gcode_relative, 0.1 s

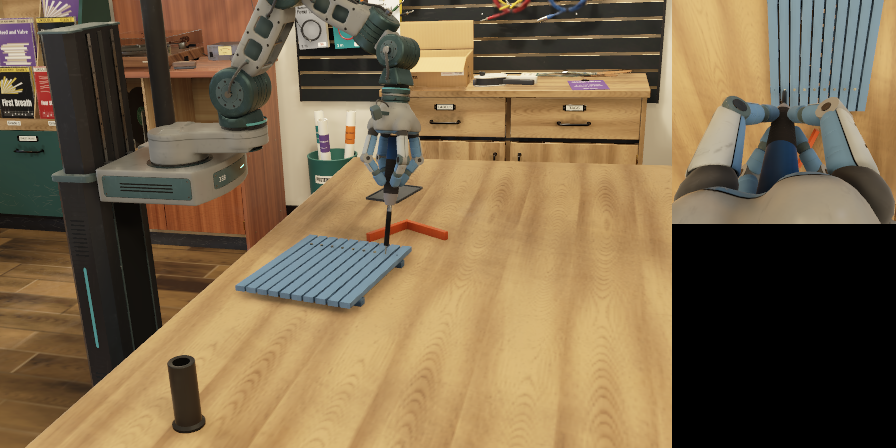R 599 -88 939, -3 -24 -97, -58 79 -18, 24, tips 0 -22 155, 20 0 155, 0 21 155, -21 0 155. Base. Camera 994 -1666 1400, -30 90 -32, 95 30 -5

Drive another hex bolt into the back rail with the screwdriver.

G91 G1 X-0.6 Y-4.4 Z0.7 A2.0 B-0.3 C0.0 S9.2
